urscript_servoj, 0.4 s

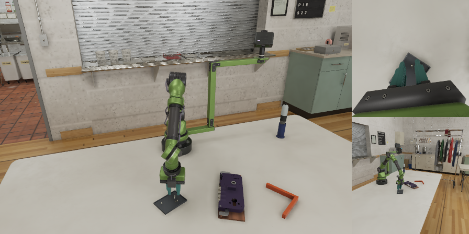R joints 13 37 -9 99 -12 69 -20, 373 -127 34, -21 10 -97, 40 92 0, 26. Camera 1160 -344 725, -88 26 -40, 29 96 -2
servoj([0.2240, 0.6483, -0.1512, 1.7206, -0.2024, 1.1977, -0.3526])
rq_move(185)

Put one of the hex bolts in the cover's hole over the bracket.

servoj([0.2241, 0.6625, -0.1502, 1.7099, -0.2076, 1.2237, -0.3539])
